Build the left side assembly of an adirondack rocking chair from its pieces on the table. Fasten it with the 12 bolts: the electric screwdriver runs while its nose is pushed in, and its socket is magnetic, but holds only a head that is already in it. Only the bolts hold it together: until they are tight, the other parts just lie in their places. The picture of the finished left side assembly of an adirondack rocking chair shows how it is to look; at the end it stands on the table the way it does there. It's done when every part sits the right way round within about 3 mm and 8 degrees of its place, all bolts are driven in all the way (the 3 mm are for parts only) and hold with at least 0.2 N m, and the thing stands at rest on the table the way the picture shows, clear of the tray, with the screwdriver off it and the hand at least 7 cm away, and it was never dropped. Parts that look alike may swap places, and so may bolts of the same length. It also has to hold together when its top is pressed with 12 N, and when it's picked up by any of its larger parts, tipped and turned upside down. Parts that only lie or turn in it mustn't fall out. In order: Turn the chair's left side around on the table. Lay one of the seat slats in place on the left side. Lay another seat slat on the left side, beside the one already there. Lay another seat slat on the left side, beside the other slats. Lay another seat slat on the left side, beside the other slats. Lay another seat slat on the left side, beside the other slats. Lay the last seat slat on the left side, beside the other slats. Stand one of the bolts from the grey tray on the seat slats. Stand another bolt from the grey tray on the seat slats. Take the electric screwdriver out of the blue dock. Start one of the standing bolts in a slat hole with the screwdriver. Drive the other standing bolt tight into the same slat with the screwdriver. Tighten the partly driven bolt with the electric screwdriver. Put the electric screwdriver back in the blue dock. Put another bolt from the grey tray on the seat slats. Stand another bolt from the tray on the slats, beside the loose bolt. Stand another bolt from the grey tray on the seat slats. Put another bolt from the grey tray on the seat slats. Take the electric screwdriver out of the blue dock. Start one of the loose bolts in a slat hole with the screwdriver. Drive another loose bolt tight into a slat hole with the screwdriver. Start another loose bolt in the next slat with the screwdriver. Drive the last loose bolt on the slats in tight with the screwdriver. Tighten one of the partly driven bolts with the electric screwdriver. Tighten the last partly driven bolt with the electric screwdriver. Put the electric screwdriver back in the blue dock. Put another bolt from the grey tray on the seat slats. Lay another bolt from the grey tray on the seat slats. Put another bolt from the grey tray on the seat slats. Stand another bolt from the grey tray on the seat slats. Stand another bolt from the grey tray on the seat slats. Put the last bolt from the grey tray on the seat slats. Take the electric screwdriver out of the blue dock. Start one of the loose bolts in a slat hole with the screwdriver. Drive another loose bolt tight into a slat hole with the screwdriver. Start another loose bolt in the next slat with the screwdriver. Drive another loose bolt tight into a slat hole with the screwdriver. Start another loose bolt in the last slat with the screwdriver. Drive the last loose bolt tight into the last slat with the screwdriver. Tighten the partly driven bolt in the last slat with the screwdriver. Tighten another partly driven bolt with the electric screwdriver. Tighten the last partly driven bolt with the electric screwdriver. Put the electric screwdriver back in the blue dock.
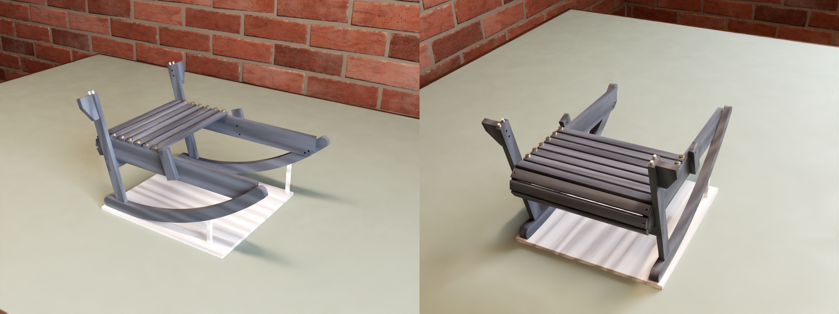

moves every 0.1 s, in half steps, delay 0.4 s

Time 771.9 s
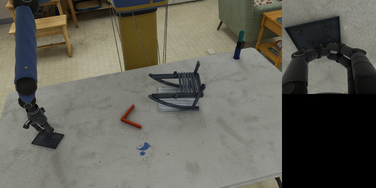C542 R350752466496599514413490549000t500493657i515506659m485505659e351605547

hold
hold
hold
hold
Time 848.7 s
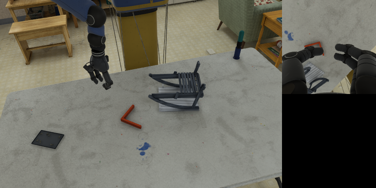C542 R436693489491600501432493573031t500473658i515526660m485526660e360562542

R397496475500498503500
R399494473500496503500
R399496473
R406506474499498504500e482508513
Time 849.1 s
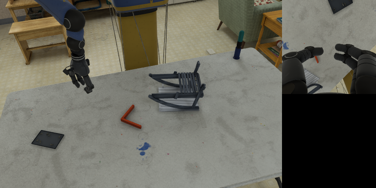C542 R411693482490599502431492572031t500473658i515526660m485526660e349563549

R416518478499498504500
R426536482499498504500
R432554485499498504500
R442570486499498504500e496562493
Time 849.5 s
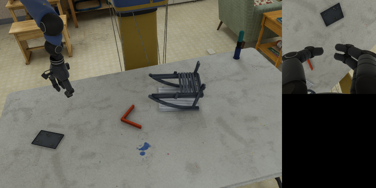C542 R387693476488599502430490570031t500473658i515526660m485526660e341563555

R449578487500498503500
R449586490500498503500
R452586487497496503500
R450590489
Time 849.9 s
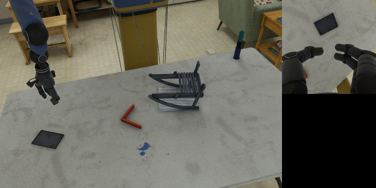C542 R370701472486599502429489569031t500473658i515526660m485526660e339567557

R449590487497498503500
R450588486497498503500
R457584487497496503500
R464572488
